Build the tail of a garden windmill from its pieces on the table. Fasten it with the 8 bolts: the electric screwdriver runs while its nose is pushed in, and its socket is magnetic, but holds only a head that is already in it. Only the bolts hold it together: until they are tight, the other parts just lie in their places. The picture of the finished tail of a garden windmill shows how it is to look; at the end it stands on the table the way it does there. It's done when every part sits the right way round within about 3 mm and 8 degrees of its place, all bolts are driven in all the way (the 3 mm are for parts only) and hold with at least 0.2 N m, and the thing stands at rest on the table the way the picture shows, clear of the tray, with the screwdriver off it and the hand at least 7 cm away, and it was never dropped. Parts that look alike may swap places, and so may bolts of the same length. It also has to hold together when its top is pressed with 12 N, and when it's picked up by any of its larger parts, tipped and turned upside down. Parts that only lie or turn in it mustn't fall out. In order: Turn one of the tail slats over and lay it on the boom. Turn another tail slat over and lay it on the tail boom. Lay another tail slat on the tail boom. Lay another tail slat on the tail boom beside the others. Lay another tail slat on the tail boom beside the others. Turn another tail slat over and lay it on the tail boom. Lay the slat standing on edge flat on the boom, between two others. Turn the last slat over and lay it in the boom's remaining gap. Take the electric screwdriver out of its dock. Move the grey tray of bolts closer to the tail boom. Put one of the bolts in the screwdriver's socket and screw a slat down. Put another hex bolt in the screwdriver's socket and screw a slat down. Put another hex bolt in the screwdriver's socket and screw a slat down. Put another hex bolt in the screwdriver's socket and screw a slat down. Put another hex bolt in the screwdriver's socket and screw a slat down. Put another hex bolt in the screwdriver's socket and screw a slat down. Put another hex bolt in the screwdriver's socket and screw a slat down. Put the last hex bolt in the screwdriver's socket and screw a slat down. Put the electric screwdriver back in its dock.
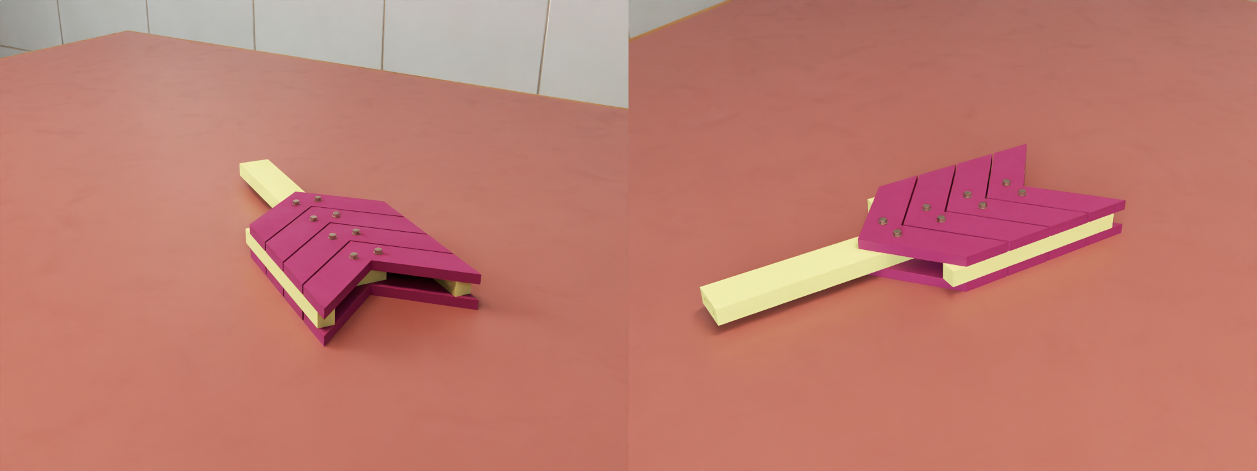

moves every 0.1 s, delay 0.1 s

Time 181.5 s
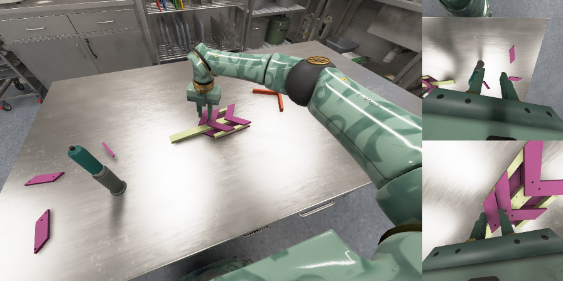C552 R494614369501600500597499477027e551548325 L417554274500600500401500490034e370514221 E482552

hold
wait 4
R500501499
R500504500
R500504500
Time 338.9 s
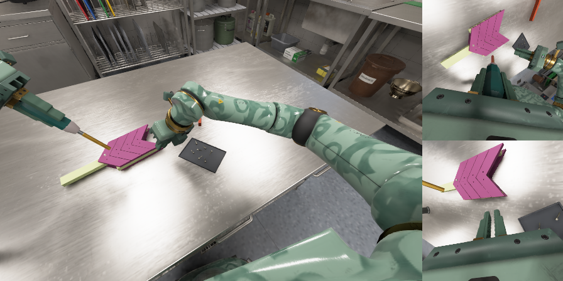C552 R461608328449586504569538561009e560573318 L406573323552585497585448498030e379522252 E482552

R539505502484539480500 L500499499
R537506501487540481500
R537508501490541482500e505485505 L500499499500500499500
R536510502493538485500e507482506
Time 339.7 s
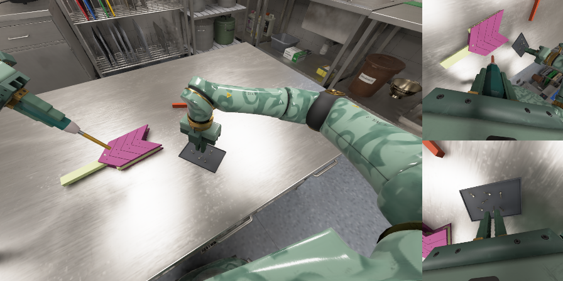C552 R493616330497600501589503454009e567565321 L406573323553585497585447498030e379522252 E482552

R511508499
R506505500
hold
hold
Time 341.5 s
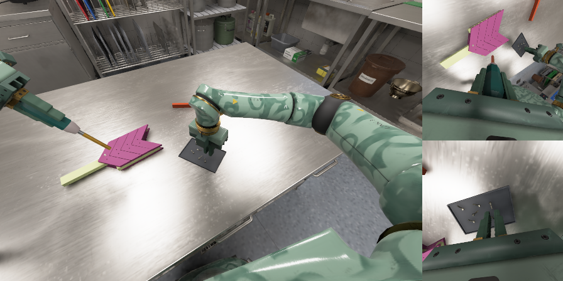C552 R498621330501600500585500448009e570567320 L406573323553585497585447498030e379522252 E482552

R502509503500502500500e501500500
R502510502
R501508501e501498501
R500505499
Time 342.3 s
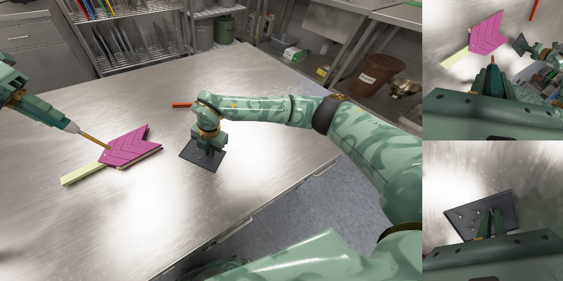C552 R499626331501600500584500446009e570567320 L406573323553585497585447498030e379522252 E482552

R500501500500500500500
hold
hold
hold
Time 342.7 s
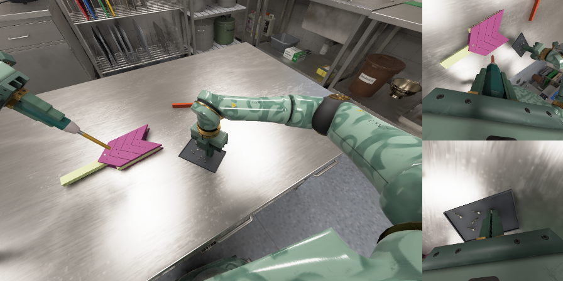C552 R499626332500600500584500446002e570567320 L406573323553585497585447498030e379522252 E482552

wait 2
R500500499
R500497499
R500493500500499500500
R497487500500497501500
R493483498500493502500
R487481496501485504500
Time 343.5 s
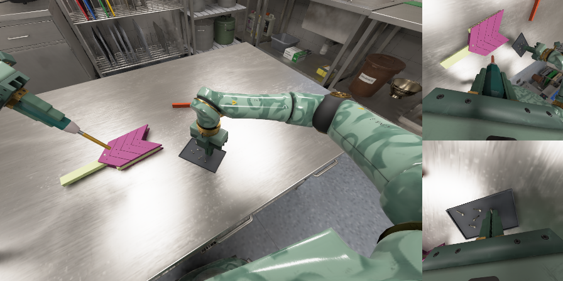C552 R498623332500600500585500447002e570565321 L406573323553585497585447498030e379522252 E482552

R480480495502477507500
R471481494504467510500
R464482493505460512500
R461485494507459513500
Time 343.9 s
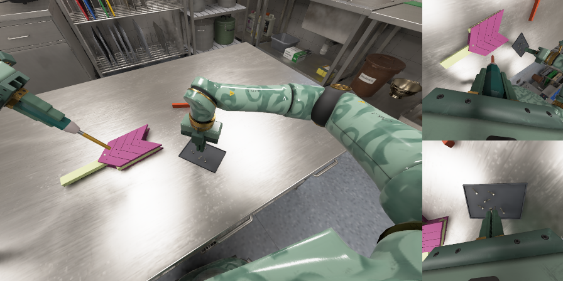C552 R489614330490599502597511480002e567561322 L406573323552585497585447498030e379522252 E482552

R462487495509461514500
R463491495511463515500
R464494495513465516500
R462496495516465518500
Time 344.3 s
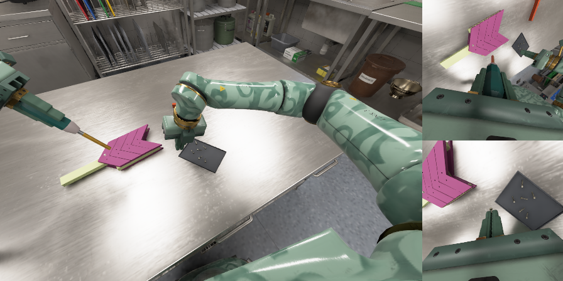C552 R472609328469595502587528541002e562561323 L406573323552585497585447498030e379522252 E482552

R460497495519465519500
R461495494520469520500
R460493493521472521500
R457492493522475521500
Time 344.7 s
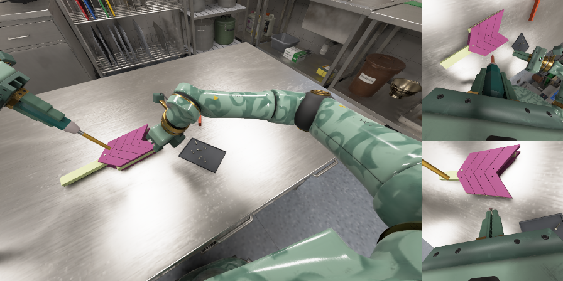C552 R455607325443582503545528585002e559566321 L406573323552585497585447498030e379522252 E482552

R456492494521479521500
R461495495517485518500
R467500496513490514500
R474505497508494509500
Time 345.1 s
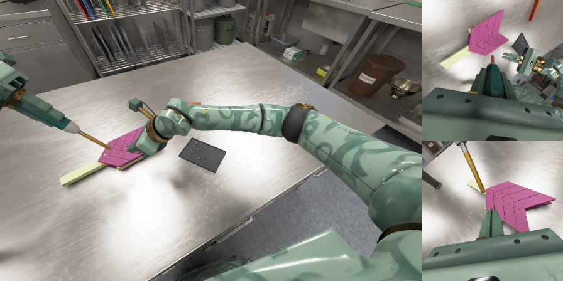C552 R436604323421561503509507599002e552573318 L406573323552585497585447498030e379522252 E482552

R481508499
R489508500501500502500
R495505500
R498502500
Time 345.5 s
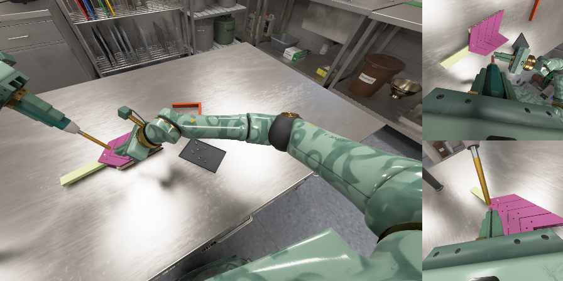C552 R427607323416554503503500600002e546576315 L406573323553585497585447498030e379522252 E482552

R500500500
hold
hold
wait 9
R500499499500500500508
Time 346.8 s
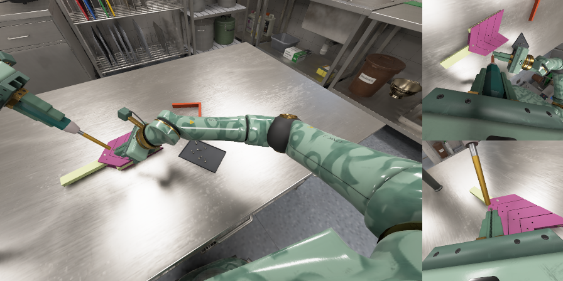C552 R427608323416554503504500600002e545577315 L406573323553585497585447498030e379522252 E482552

R500498499
R499497498
R497496497
R497495498
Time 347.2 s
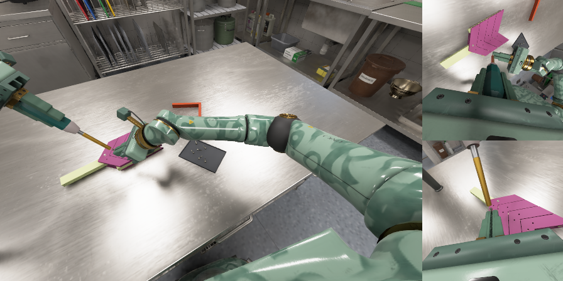C552 R426607322416554503504500600002e545577315 L406573323553585497585447498030e379522252 E482552

R498495499500500500508
R498495499
R497495500
R496493500
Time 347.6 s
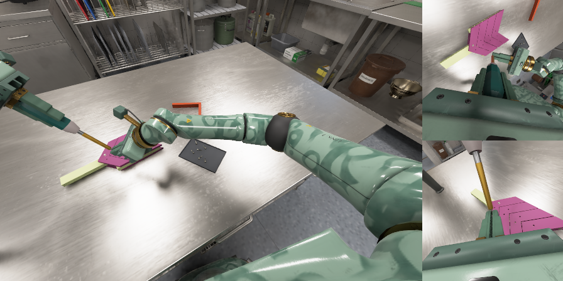C552 R425606322416554503504501600002e544576315 L406573323552585497585447498030e379522252 E482552

R496492499 L501500499500500500500
R497493499 L501499499
hold
hold
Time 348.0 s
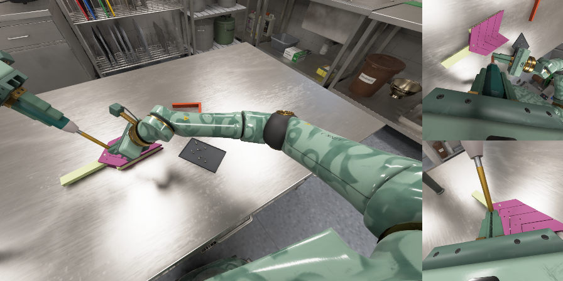C552 R424604322416555503504501600002e542575316 L406573323552585497585448498030e379522252 E482552

R500498499
R501500499
R501501499
R502501499
R502501499
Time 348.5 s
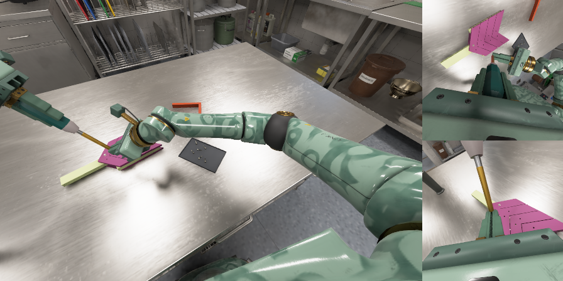C552 R424605322416554503504500600002e543575316 L406573323552585497585448498030e379522252 E482552

hold
hold
hold
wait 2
R501500500500500500515
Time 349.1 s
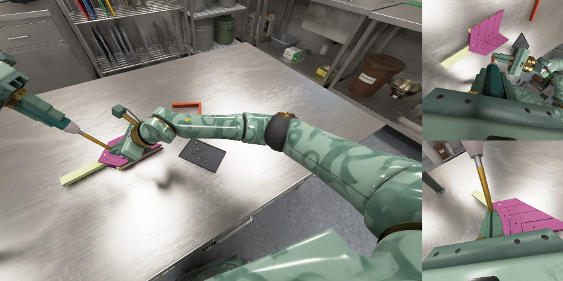C552 R424605322416554503504500600002e543576315 L406573323552585497585448498030e379522252 E482552

R500500500500500500507
R500500499
hold
hold
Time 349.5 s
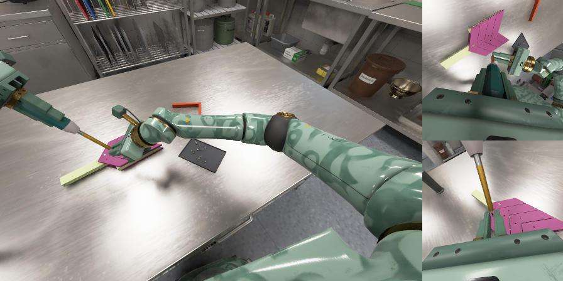C552 R424605322416554503504500600009e543576315 L406573323552585497585448498030e379522252 E482552

R501499500
R503499500
R505500499
R507501499 L502499499500500501500
R504505500 L503499500500500505500
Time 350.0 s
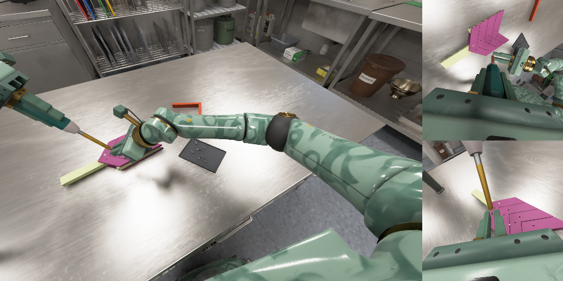C552 R426605322416554503504500600009e544576315 L406573323552585497585448498030e379522252 E482552

R496513501500500501500 L505499500501500510500
R489518500 L506499500501500515500
R486520499 L508500499501500518500
R488518500501500501500 L509499500501500520500
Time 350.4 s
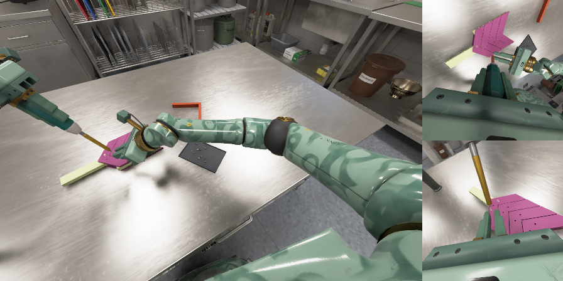C552 R424611322415553503504501600009e543579314 L408574323539592498592461498030e380519252 E482552

R492514500 L510498500501500522500
R496509500 L509500500501500520500
R499505500 L507502500500500515500
R501504500 L504505500500500509500
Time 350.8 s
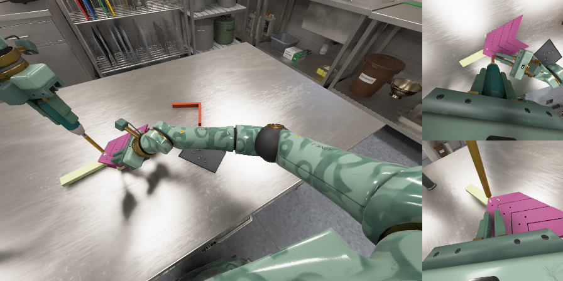C552 R420617323415552503503500600009e538581311 L411574323508600500600492497029e385511255 E482552

L502508500500500504500e504498504
L501509499
L500506499
L500503500
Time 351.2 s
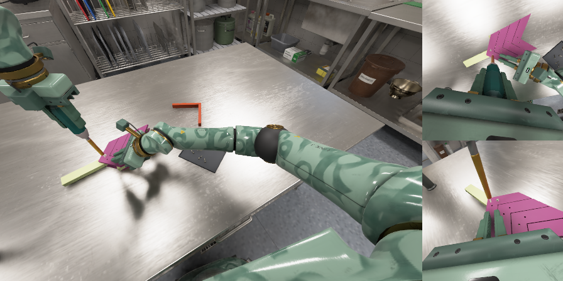C552 R420617323414551503504500600009e538581311 L412578323499600500600501497030e387510257 E482552

hold
hold
hold
hold
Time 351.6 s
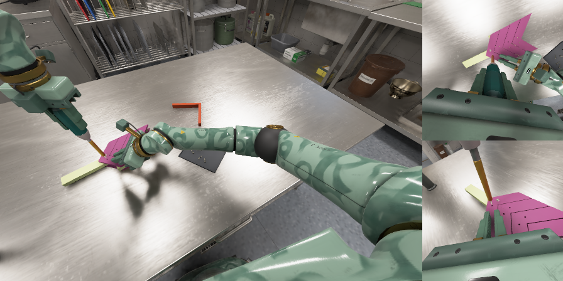C552 R420617323414551503504500600009e538581311 L412579323500600500600500497030e387511257 E482552

hold
hold
hold
hold
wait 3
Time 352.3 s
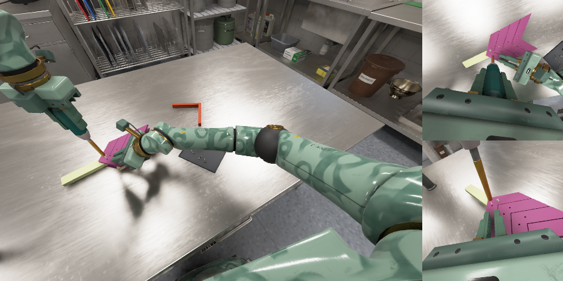C552 R420617323414551503504500600009e538581311 L412579323500600500600500497030e387511257 E482552

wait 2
L500500500
L500502500
L500503500
L500503499
L500502499
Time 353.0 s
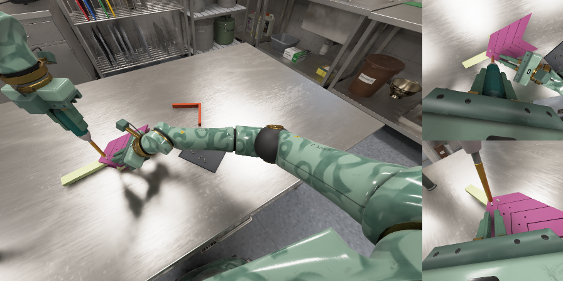C552 R420617323414551503504500600009e538581311 L412581324500600500600500497030e387512258 E482552

L500501500
L500501500
L501501500
hold
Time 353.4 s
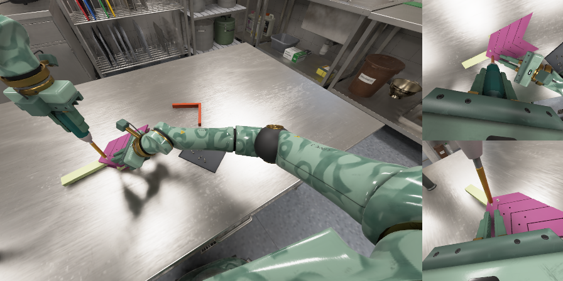C552 R420617323414551503504500600009e538581311 L412582323500600500600500497030e387512258 E482552

hold
L500499499
hold
L500499500
